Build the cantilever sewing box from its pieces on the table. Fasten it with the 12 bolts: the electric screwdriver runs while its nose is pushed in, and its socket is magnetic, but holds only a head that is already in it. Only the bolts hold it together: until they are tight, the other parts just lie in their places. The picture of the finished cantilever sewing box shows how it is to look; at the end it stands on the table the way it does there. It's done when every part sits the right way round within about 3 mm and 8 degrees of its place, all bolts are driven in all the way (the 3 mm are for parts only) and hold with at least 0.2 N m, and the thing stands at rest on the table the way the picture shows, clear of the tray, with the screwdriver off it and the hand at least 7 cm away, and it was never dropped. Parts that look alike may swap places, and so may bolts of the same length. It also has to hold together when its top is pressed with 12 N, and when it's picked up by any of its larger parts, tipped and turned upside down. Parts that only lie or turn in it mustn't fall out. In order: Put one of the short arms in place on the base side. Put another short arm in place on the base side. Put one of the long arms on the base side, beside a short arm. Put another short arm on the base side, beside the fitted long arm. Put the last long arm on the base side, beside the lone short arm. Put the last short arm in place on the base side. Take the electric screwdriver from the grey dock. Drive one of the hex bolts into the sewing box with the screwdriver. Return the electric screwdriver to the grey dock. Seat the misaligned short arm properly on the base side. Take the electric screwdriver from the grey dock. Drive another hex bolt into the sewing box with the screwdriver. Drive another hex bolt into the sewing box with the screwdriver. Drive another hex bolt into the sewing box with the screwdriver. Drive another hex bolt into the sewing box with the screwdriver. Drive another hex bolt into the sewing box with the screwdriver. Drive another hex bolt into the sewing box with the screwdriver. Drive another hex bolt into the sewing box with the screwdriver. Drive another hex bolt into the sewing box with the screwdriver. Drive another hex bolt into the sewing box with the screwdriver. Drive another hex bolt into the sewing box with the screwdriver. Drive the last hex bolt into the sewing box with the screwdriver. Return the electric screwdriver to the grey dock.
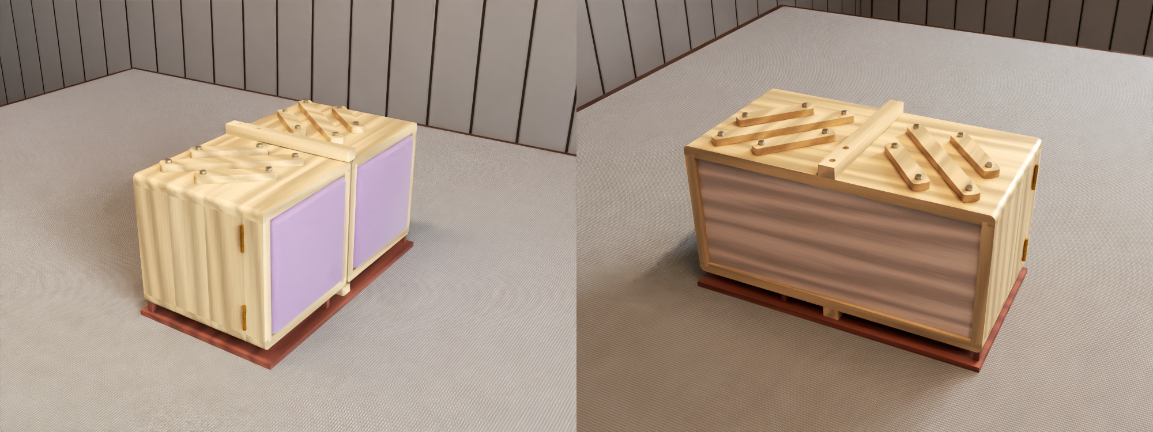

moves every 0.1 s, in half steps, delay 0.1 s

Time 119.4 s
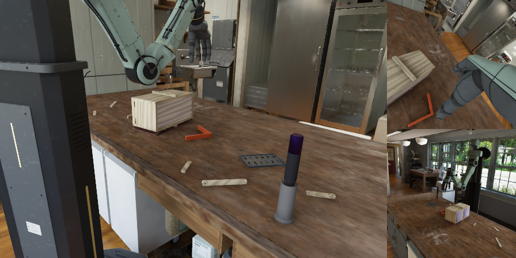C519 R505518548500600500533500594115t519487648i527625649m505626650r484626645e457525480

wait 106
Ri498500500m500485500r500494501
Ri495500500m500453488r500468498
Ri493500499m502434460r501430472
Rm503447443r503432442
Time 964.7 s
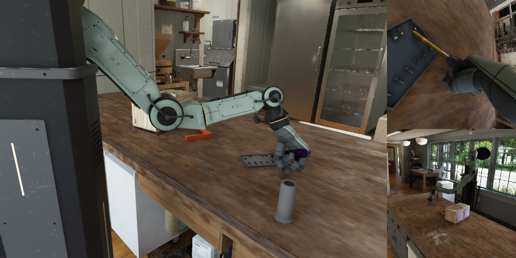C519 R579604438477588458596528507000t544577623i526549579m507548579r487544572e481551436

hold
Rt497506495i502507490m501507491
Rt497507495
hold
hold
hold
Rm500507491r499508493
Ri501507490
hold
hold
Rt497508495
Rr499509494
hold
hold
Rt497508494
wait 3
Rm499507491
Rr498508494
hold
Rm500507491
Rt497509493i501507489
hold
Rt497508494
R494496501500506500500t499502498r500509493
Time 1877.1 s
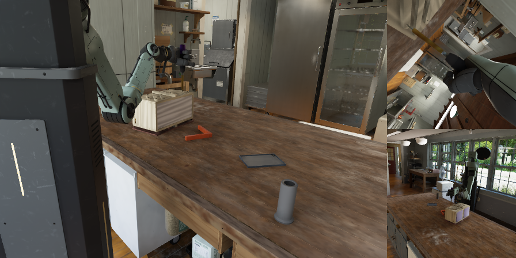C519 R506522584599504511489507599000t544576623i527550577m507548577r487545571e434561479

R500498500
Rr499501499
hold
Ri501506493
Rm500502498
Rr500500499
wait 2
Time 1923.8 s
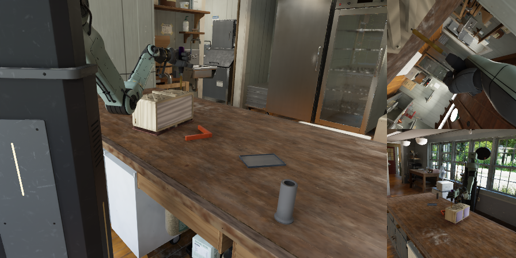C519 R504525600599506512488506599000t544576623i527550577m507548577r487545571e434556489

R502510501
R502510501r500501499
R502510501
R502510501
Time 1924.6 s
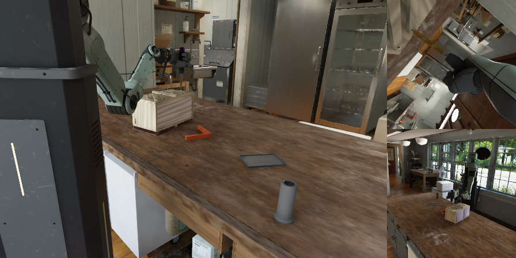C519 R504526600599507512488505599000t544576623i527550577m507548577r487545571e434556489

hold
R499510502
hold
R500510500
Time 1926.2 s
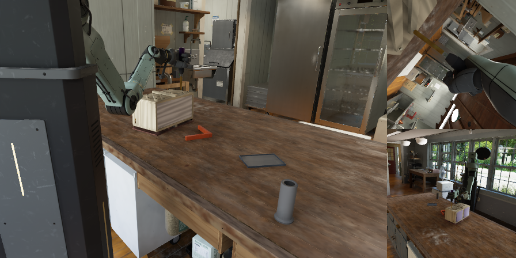C519 R504527600599507512488505599000t544576623i527550577m507548577r487545571e434556489

hold
hold
R502510501
Rr501501499
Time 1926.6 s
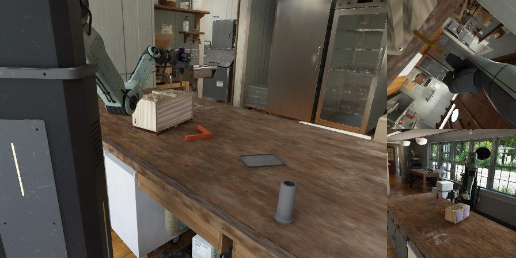C519 R504527600599507512488505599000t544576623i527550577m507548577r487545571e434556489

hold
R502510501
hold
hold
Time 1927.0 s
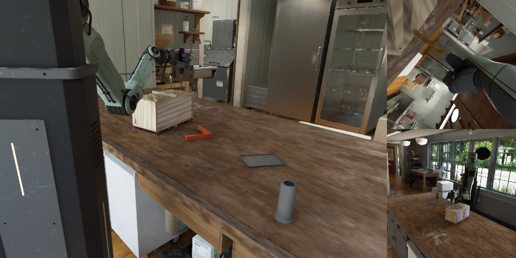C519 R504527600599507512488505599000t544576623i527550577m507548577r487545571e434556489

Rr499501499
R503510499
hold
hold
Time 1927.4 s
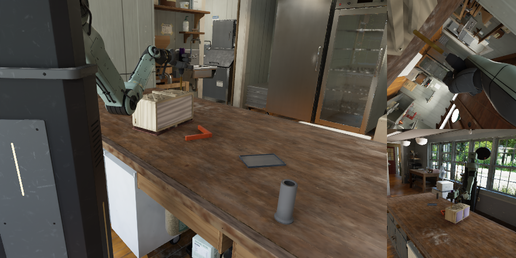C519 R504527600599507512488505599000t544576623i527550577m507548577r487545571e434556489

R503510499498500496500
hold
Rr500500499
hold
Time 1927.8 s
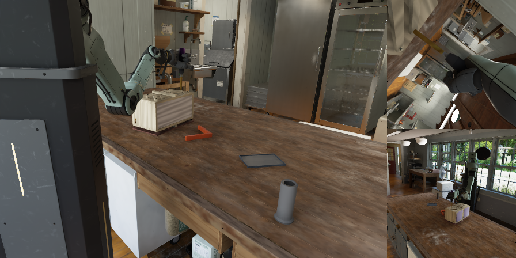C519 R505527600599507512487505599000t544576623i527550577m507548577r487545571e434556489

hold
R503510499
Rm500501498
hold
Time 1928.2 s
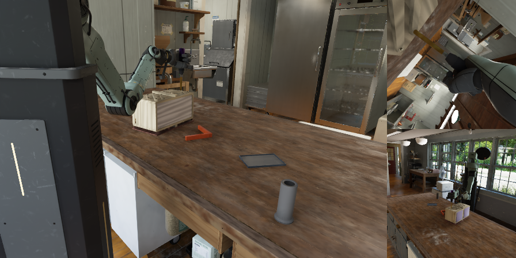C519 R504527600599507513487506599000t544576623i527550577m507548577r487545571e434557488

Rr500501499
hold
hold
hold
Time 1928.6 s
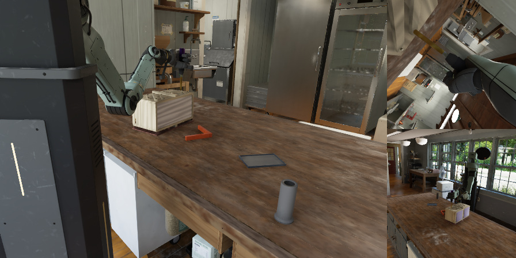C519 R504527600599507512487505599000t544576623i527550577m507548577r487545571e434556489

hold
hold
Ri500506493
hold
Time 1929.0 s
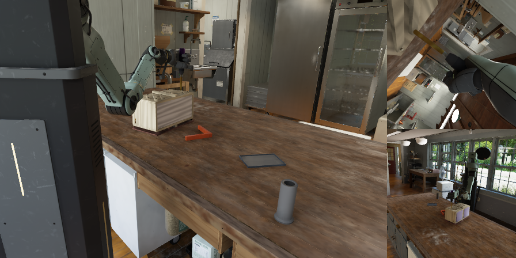C519 R504527600599507512487505599000t544576623i527550577m507548577r487545571e434556489

hold
hold
hold
hold
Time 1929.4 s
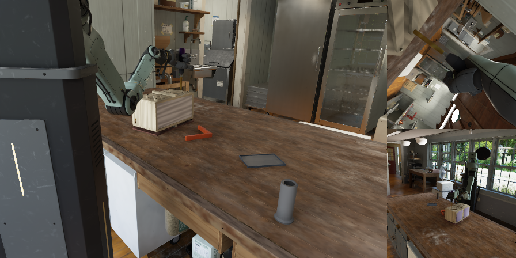C519 R504527600599507512488505599000t544576623i527550577m507548577r487545571e434556489

Ri501507494
hold
R503506499
R503500499r500501498
R500492500
R497482501
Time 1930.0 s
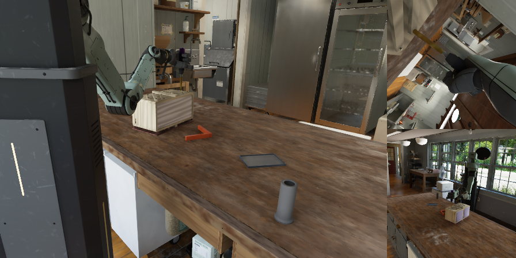C519 R505527600599507512488506599000t544576623i527550577m507548577r487545571e434556489

R494474501
R496478500
R497492498r500501499
Rm500502498
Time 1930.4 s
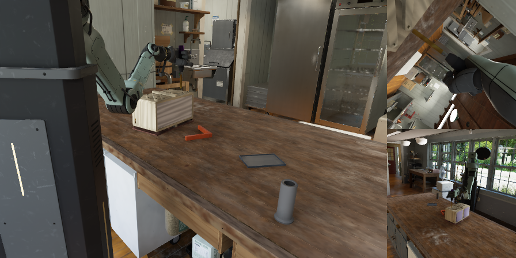C519 R504523600599505512488507599000t544576623i527550577m507548577r487545570e434555490

hold
hold
hold
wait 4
Ri501507494
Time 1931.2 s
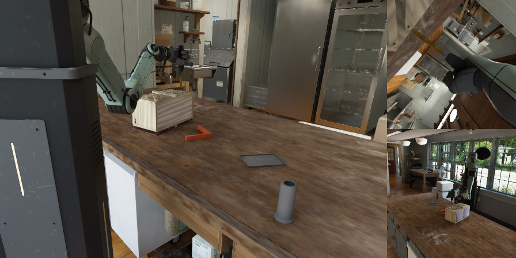C519 R504523600599505512488507599000t544576623i527550577m507548577r487545571e434555490

hold
Rr500501500
hold
hold
hold
hold
hold
Rr500501499
hold
Rm500502499
hold
hold
hold
hold
Rr499501498
hold
hold
hold
Rr500501499
hold
hold
hold
Rm500502498
Rr501501499
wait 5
R500500500r499501499
R498504499
R499506497m499502498
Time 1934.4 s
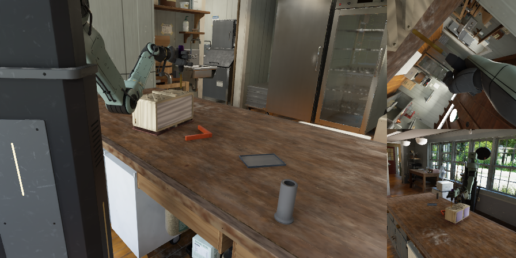C519 R504523600599505512488507599000t544576623i527550577m507548577r487545571e434555490

R500506500
R502504501
R503506499
R501506498m500502498
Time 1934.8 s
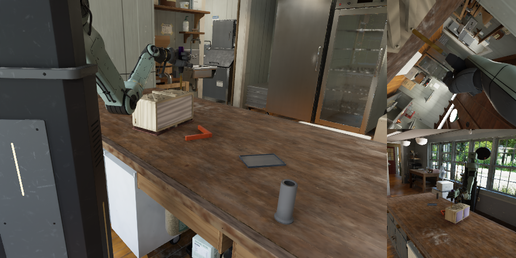C519 R504525600599505512488507599000t544576623i527550577m506548577r486545571e434556489

R501506498
R501506498
R502508501m501502498r500500499
R502508501
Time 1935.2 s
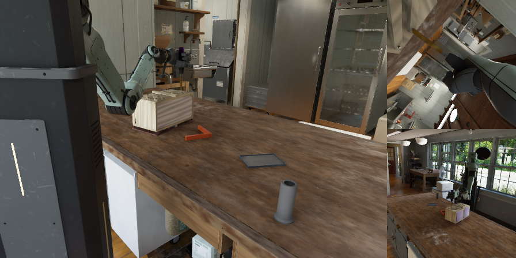C519 R504526600599505512488506599000t544576623i527550577m506548577r486545571e434556489

R500510500
hold
hold
R502510501
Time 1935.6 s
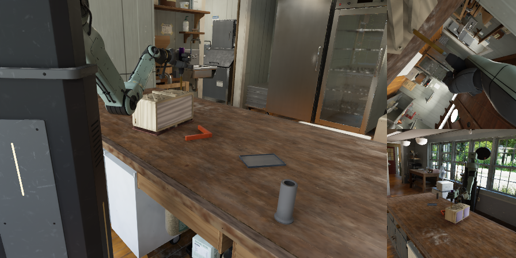C519 R504526600599506512488506599000t544576623i527550577m507548577r486545571e434556489

R504516500r501501499
R504514500
R503512499
R503508499
